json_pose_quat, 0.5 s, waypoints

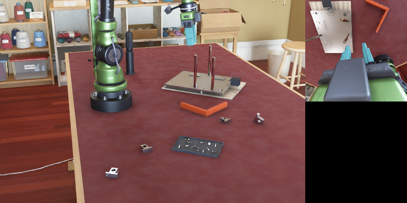R 340 14 238, 11 -7 -99, -49 -87 0, 37. Camera -162 -1522 617, 20 91 -37, 98 -22 -1
{"arm": {"position": [0.340, 0.014, 0.238], "rotation": [0.019, 0.965, -0.255, 0.063], "gripper": 0.037}}

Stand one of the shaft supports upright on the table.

{"arm": {"position": [0.343, -0.160, 0.132], "rotation": [0.048, 0.904, -0.413, 0.098]}}
